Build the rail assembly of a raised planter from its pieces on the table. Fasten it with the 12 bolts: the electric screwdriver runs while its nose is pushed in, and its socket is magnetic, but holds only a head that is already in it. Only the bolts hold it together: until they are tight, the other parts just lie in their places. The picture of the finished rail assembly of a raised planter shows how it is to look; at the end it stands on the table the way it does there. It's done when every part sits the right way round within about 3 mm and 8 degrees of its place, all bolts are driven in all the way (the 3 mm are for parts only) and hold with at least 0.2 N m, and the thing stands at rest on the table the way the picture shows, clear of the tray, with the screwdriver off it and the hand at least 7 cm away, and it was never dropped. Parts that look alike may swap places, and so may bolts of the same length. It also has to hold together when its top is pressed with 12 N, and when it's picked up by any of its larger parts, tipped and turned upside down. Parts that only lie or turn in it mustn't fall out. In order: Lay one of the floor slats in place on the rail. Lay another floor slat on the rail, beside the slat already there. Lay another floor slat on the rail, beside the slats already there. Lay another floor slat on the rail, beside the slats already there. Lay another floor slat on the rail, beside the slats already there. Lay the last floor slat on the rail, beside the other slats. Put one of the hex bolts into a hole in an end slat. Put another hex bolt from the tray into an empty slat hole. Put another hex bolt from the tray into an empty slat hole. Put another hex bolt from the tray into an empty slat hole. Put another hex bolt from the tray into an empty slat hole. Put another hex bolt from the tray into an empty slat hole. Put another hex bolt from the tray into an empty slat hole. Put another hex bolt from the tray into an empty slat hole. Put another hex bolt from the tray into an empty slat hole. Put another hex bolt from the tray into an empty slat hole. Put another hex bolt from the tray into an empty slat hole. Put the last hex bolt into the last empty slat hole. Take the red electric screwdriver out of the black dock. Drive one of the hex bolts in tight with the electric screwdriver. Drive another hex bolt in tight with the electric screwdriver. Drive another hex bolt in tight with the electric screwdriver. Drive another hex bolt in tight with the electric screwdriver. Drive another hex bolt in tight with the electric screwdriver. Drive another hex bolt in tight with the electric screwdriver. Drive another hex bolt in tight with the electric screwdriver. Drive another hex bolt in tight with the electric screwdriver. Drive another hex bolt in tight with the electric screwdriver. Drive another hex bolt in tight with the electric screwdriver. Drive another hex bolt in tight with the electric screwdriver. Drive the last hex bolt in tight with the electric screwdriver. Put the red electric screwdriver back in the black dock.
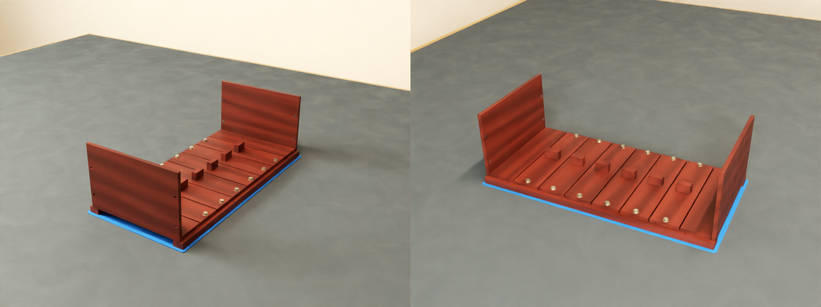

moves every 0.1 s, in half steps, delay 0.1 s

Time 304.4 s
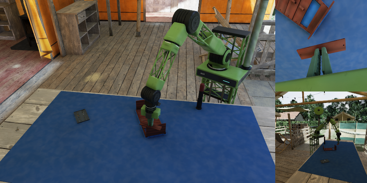C534 R517740508500600500596500473007e566588559

R513512581502452500500
R518532575500454500500
R517550569500456498500
R515568556502462498500
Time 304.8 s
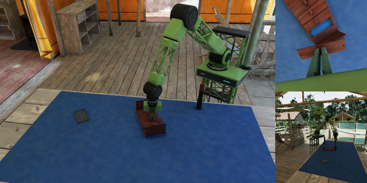C534 R521748524500600501600500507007e563586565

R510582546502470500500
R506588533500480500500
R501584522500486500500
R500570512500492500500
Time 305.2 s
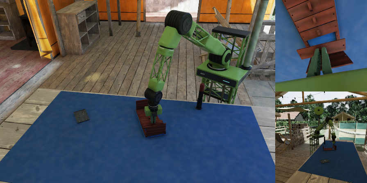C534 R522767531500600501598499522007e555597562

R501554504500496502500
R502534500500496502500
R502522500
R500508500
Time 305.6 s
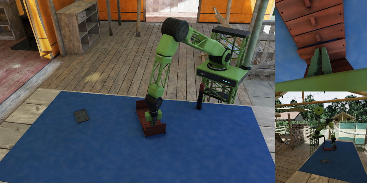C534 R522774531500600501597500524007e552603559

hold
hold
R500500500
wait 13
R502504500
R502508500
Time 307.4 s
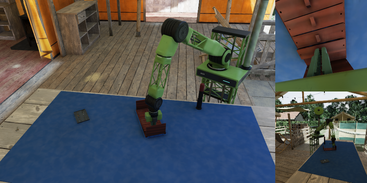C534 R522774531500600501597500524007e552604559

R502510500
R500508500
R500508500
R500506500
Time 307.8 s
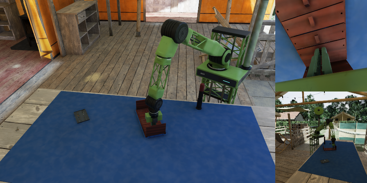C534 R522776531500600501597500524007e551605558

hold
R500504500
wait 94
R500504500500500500515
R500504500500500500507
hold
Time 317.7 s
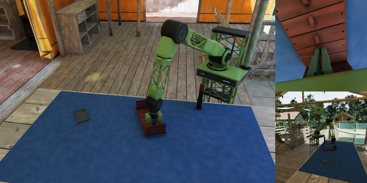C534 R522776531500600501597500524018e551605558

hold
hold
hold
hold
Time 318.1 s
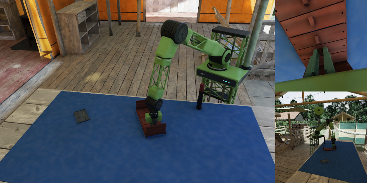C534 R522776531500600501597500524014e551605558

R500494500
R502486500
R500480500
R498476500
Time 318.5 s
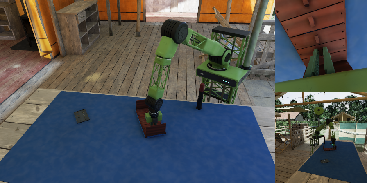C534 R523774531500600501597500524014e552603559

R498458502
R502440502500500500510
R502442502
R500456500
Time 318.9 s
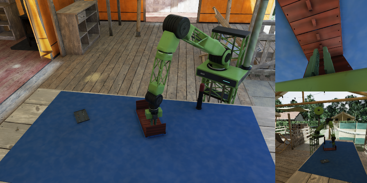C534 R523764531499600501597500524023e556595563

R500476500
R500490500
hold
hold
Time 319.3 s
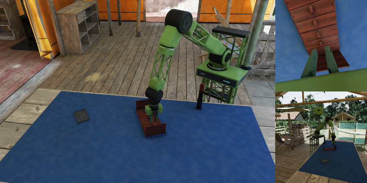C534 R523760531500600501597500524024e557592564

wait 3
R500500498
B503497499
B507490498
B511481497
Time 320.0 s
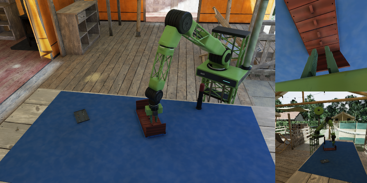C534 R521760531499600501597500524024e555592564

B515473495
R498500500 B520467494
B525461493
B528454492
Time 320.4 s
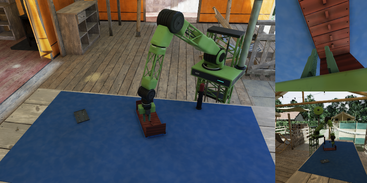C534 R505760536499600501598500522024e537592569

B531450491
B534447490
B535444489
B537442489
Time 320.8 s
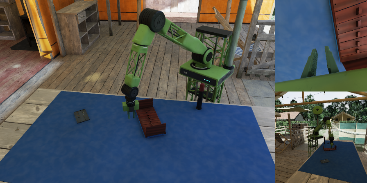C534 R471760546500600501598500519024e507592577

B538443489
B538444489
B538445489
B537448490
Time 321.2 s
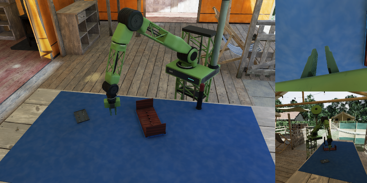C534 R441760555500600501599500516024e474592586

B534452491
B531456492
B528462492
B524468493
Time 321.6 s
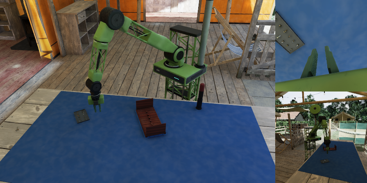C534 R413760564500600501599500513024e448592593

B519474495
B514481497
B509489498
hold
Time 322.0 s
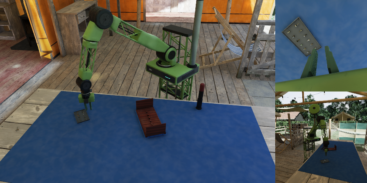C534 R398760568500600501599500512024e436592596

hold
hold
hold
hold
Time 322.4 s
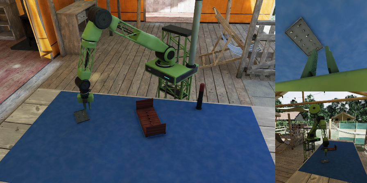C534 R398760568500600501599500512024e436592596

hold
hold
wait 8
R500496500502502500500
R498488502506506501500
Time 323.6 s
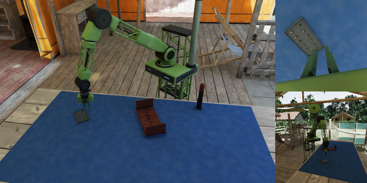C534 R398759568500600502599500511024e436592596

R492484503512514500500
R483484506520524501500
R477488505528532500500
R473492504533540498500
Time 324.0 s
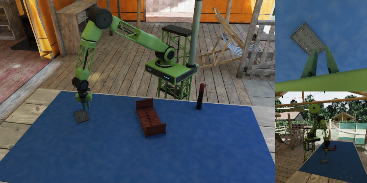C534 R394756569502598519600500491024e438593593

R469500506537544495500
R467504508537544493500
R467508508536542489500
R471508508536544485500
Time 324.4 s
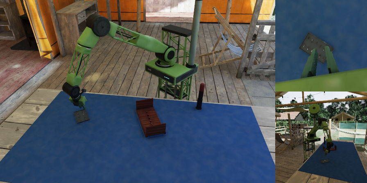C534 R386757570519589541591500459024e432606588

R471512506535544482500
R471516502533544480500
R471518502529544478500
R473522502528544473500
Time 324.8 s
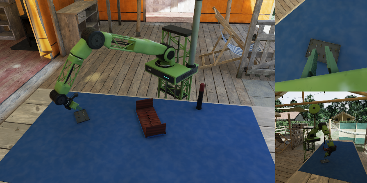C534 R381759570543576550575501434024e420628586

R475524503524542473500
R477530503522538473500
R486532502518534474500
R492534503511528479500
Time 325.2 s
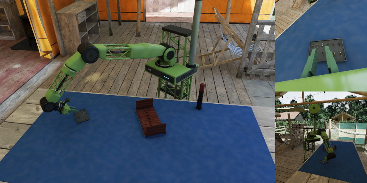C534 R375765571569557545553502415024e408655590

R498528502506520485500
R502522502503512490500
R502516500503506494500
hold
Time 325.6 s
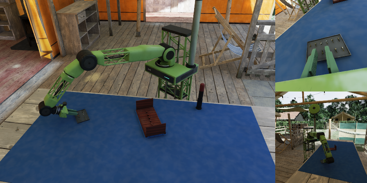C534 R375770571578549539545501410024e404666593

hold
hold
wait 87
R504504503500498500488
R511512508500492500500
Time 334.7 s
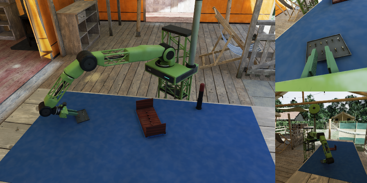C534 R375770572578549539545501411020e404666593

R513518510500488500500
R511520508500490500500
R505518505500494500500
R502516502
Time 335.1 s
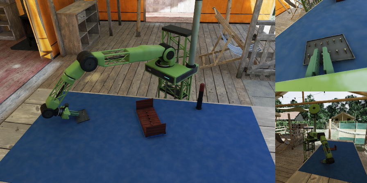C534 R378774573575549544551501414012e405667591

R500512500
R500508500
R500506500498500500488
hold
